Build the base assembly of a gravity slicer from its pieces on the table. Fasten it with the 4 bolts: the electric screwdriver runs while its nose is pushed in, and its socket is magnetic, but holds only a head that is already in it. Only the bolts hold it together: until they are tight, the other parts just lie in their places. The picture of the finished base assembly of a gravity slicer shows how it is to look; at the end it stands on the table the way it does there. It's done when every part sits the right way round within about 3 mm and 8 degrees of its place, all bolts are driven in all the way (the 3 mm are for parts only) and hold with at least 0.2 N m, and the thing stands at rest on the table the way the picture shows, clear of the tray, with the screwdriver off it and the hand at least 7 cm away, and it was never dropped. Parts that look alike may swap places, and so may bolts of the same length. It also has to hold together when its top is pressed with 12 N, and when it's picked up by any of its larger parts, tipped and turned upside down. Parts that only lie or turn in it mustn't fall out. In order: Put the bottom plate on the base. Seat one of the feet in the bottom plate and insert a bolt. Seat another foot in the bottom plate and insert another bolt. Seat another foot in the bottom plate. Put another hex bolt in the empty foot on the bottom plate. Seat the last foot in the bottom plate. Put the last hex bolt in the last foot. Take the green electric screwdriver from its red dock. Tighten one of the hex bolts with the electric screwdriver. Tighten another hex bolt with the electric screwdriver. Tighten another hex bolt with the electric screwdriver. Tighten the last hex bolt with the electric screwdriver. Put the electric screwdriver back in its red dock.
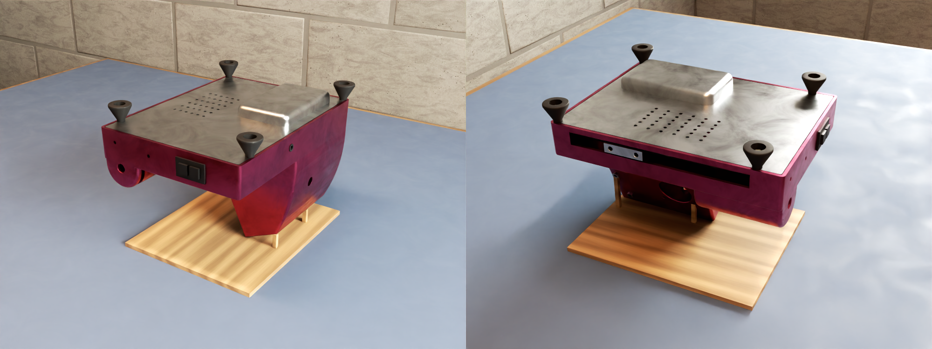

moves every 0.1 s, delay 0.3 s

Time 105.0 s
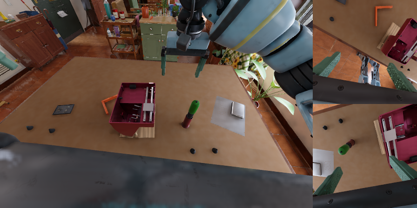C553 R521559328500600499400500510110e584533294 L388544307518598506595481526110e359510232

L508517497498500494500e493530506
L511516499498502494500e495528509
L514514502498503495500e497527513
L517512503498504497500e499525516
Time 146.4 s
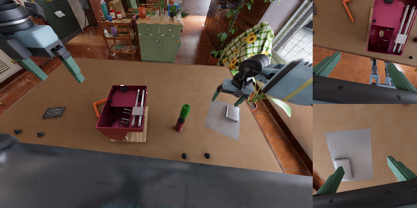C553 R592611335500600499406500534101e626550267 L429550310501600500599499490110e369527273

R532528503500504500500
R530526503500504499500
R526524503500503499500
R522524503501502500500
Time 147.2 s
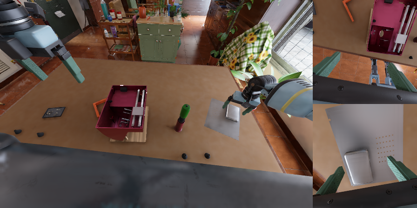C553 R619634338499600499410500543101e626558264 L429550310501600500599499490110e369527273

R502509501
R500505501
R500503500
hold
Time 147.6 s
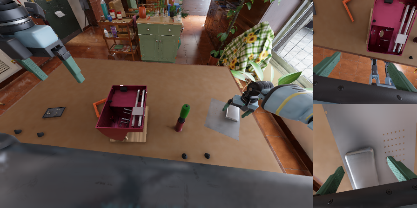C553 R622642338499600499411500545101e624562265 L429550310501600500599499490110e369527273

hold
hold
hold
hold
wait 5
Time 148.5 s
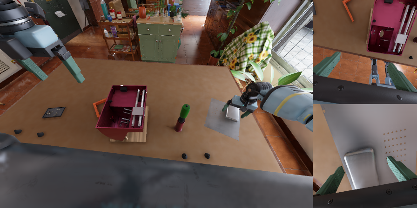C553 R622643338499600500411500545101e624563265 L429550310501600500599499490110e369527273

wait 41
R501501499
R503503499
R505507498
R505510498500501500500
R505511498
R504511499
R502509499
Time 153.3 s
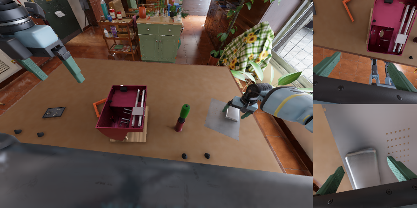C553 R623645337499600499411500545101e624563265 L429550310501600500599499490110e369527273

R500506500
R500502501501500499500
R500501500
hold
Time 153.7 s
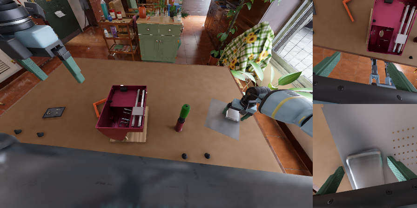C553 R625649337499600499411500546101e622566265 L429550310501600500599499490110e369527273

R500500500500500500460
R500500500500500500460
R499500500500500500460
R500500500500500500460
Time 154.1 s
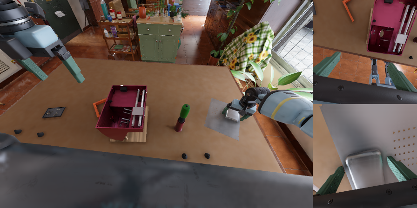C553 R625649337500600500411500546101e623566265 L429550310501600500599499490110e369527273

R500500500500500500490
R500500500500500500490
R500500500500500500490
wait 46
R500498500
R500495500
R500489500500502500500
R498484500500504501500
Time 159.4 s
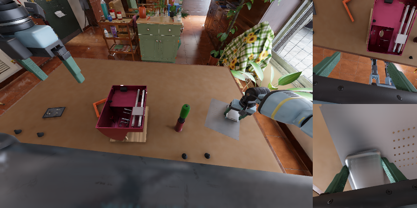C553 R625649337500600500411500546076e623566265 L429550310501600500599499490110e369527273

R496477500500507501500
R493472500500511501500
R489468500500515501500
R484467499500519501500
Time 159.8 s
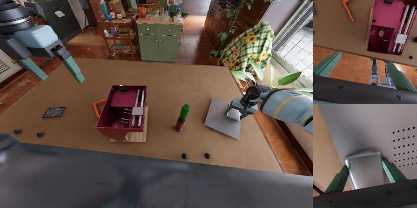C553 R624647337501600500412501548076e624564264 L429550310501600500599499490110e368527273

R479465500500522500500
R474464500500524500500
R470464499500525501500e502484502
R466465499500526501500
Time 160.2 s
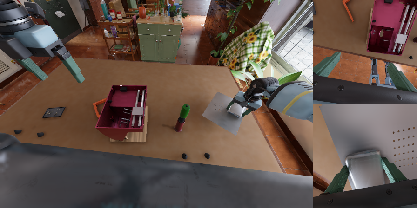C553 R620633337500600500425500566076e627558262 L429550310501600500599499490110e368527273

R464467499500526501500
R461468500500526501500
R460469500500527501500
R458469500500527501500
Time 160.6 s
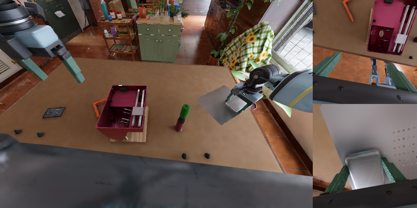C553 R607618337501600500455500589076e628552263 L429550310501600500599499490110e369527273

R455470500500527501500
R453470500500527501500
R453472500500528500500
R454472500500528500500e481487519
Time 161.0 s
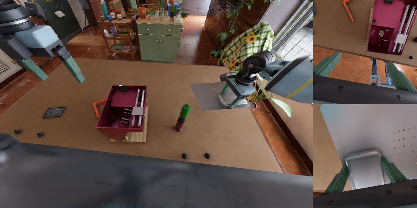C553 R590605336500600500494500600076e625548267 L429551310501600500599499490110e369527273

R454474499500528501500
R454475499501527501500
R454477499501527500500
R454477499500527500500
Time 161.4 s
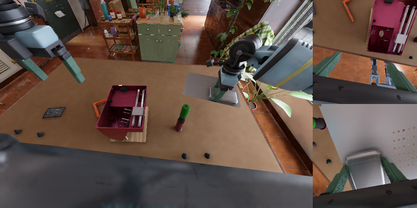C553 R570593336500600499535500594076e617544276 L429551310501600500599499490110e369527273

R455480499500527500500
R457482500501526500500
R458484500501526500500
R459486499500526500500
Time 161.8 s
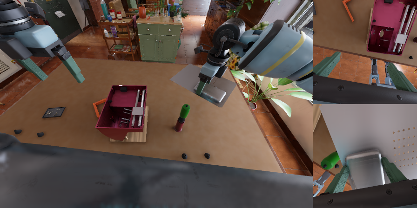C553 R551583336500600499570500571076e606539284 L429550310501600500599499490110e369527273

R461489499500524500500
R464493499501523500500e473491509
R469497499501520500500
R475500500501517500500
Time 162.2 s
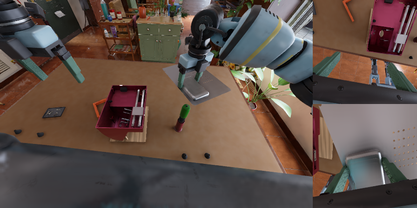C553 R532576335500600499592500539076e593536291 L429550310501600500599499490110e369527273

R481503500500512500500
R487505500500508500500
R493505499500504500500
R496503499
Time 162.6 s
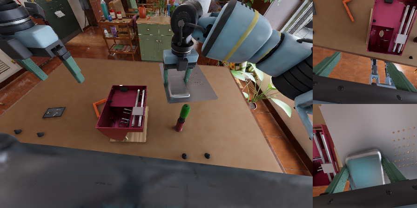C553 R519575335500600500600500509076e583533294 L429550310501600500599499490110e369527273

hold
hold
hold
hold
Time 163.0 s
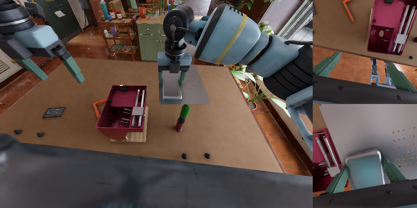C553 R515577335500600500600500501076e579534295 L429550310501600500599499490110e369527273

R500499500500501499500
hold
R500499500
hold
B500501500
B499503500
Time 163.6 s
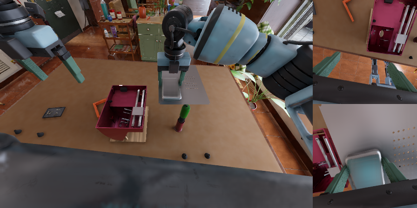C553 R515577335501600500600499500076e579534295 L429550310501600500599499490110e369527273

B499508500
B498513500
B498518500
B497521500
B496525500
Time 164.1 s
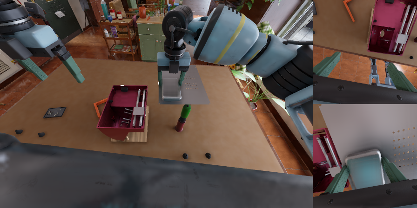C553 R514577335500600500600500500076e579534295 L429550310500600500599500490110e369527273

B496528500
B496531500
B495534500
B495536500
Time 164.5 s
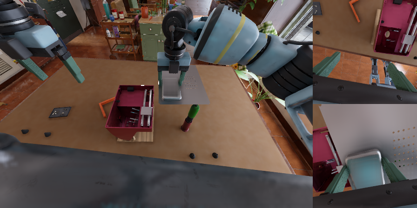C553 R514577335501600500600499500076e580534295 L429550310500600500599499490110e370527273

B495537500
B495538500
B495538500
B495537500
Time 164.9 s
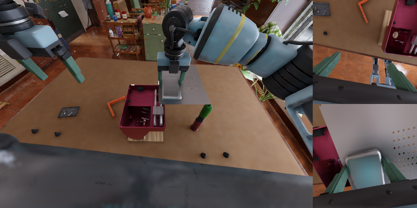C553 R515577335501600500600499500076e581534295 L429550310501600500599499490110e371527273

B495536500
B495534500
B495532500
B496529500
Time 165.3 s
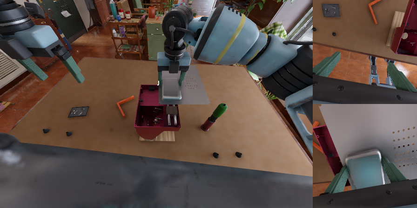C553 R515577335501600500600499500076e581534295 L429551310501600500599499490110e371527273

R501499500 B496526500
B497523500
B497519500
B498514500
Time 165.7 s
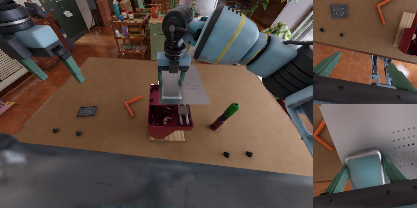C553 R515577335501600500600499500076e581534295 L429551310501600500599499490110e370527273

B499509500
B499505500
hold
hold
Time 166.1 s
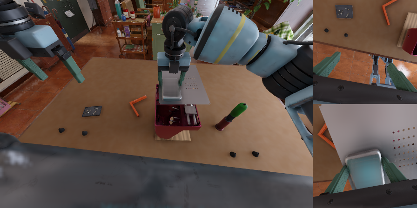C553 R515577335501600500600499500076e580534295 L429551310501600500599499490110e370527273

hold
hold
hold
hold
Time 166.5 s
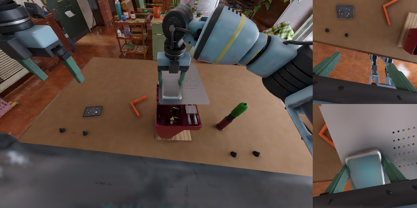C553 R515577335501600500600499500076e579534295 L429550310501600500599499490110e368527273

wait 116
L500501500500500500497
R500501498 L499503501500502501507
R500503496 L498507502500504502492
R499506494 L497512505500506504500e500499500
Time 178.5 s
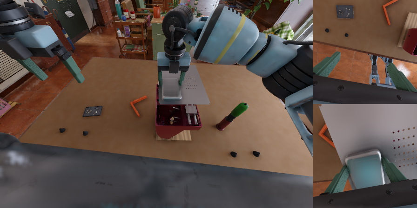C553 R515577335501600500600499500076e579534295 L429550310501600500599499490109e369527273

R499509492 L495518508500509505486
R498513489 L493526511500513507500
R498518486 L491534512499516509487e502508505
R498517485 L490537515499519511500
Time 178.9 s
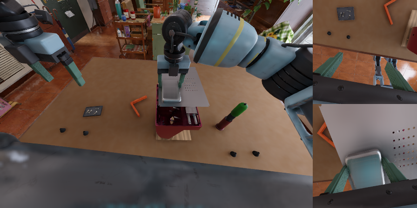C553 R514580334501600500600499500076e580536295 L428555312496600500598503483092e369528274

R498518486 L490540516499521512486
R498519488 L490544517497522512500
R499518491 L489545519496522513487
R499518494 L489547520495522514500e511512515
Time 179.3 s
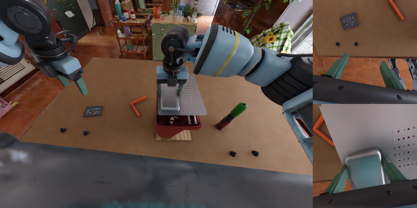C553 R514588328501600500600499500076e582539295 L424570318482598501590516459066e370531276

R499517496 L489548520494522514487
R500516497 L488547520493522514500
R500511499 L487546520492522514489
R500509500 L487547519490521514500
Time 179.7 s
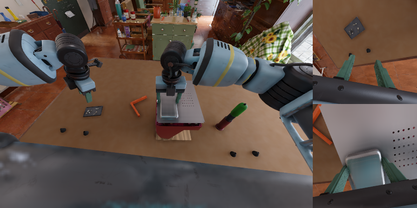C553 R513595325501600500600499500076e584544294 L420587325467594502570527434047e374537282

R500505500 L488546519489520514496e521514518
R500502500 L489544519489519514500
L489541518489518513500
L489538515489517512500
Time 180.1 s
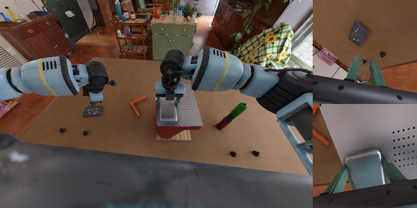C553 R513601324501600500600499500076e584547294 L414610334447584504535526410019e381544289

L489535514490515512500
L490532512491512511500
L491529510492510509500e519514510
L490524508493508506500
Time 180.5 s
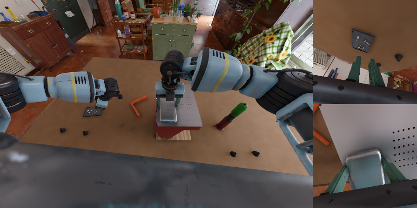C553 R513602324501600500600499500076e584548294 L409628341432573506506514401019e390551296

L489520506495505504500
L490515505498503502500
L491512503
L494507502
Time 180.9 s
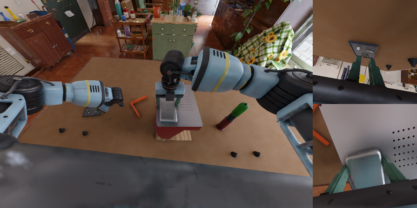C553 R513601323501600500600499500076e584547294 L404638345425566508491501400019e398557299

L496503500500500500500
hold
hold
hold
